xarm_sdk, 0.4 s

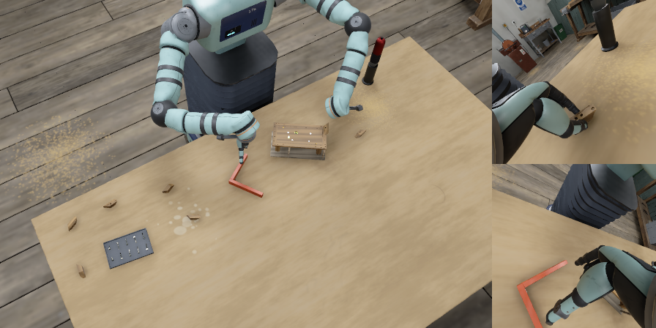R 506 -237 127, 30 -21 -93, -73 58 -36, 59, tips 13 -10 103, 13 87 105, 5 36 62. L 479 216 17, 10 24 -96, 93 -36 1, 5, tips 13 -27 104, 13 -52 105, 6 -37 54. Base. Camera 1254 -688 1492, -44 27 -86, 53 85 0
right.set_servo_cartesian([506.1, -237.2, 126.7, -158.8, 1.0, -127.9])
right.set_gripper_position(621)
right.move_thumb(12.6, -10.0, 103.4)
right.move_index(13.2, 86.5, 104.7)
right.move_middle(5.0, 36.4, 62.4)
left.set_servo_cartesian([479.1, 215.6, 17.5, 179.7, -15.3, 68.8])
left.set_gripper_position(48)
left.move_thumb(13.1, -27.0, 104.4)
left.move_index(12.9, -51.7, 105.0)
left.move_middle(5.7, -36.7, 54.1)
base.move(0.0, 0.0, 0.0)

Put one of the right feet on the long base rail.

right.set_servo_cartesian([505.1, -225.4, 141.5, -169.4, 3.8, -139.0])
right.set_gripper_position(207)
right.move_thumb(13.0, 17.6, 107.5)
right.move_index(13.7, 59.4, 107.0)
right.move_middle(5.0, 36.5, 57.6)
left.set_servo_cartesian([479.3, 206.6, 57.9, 175.2, -6.3, 67.3])
left.set_gripper_position(0)
left.move_thumb(14.0, -37.1, 101.4)
left.move_index(15.0, -41.4, 101.9)
left.move_middle(5.7, -37.2, 52.8)
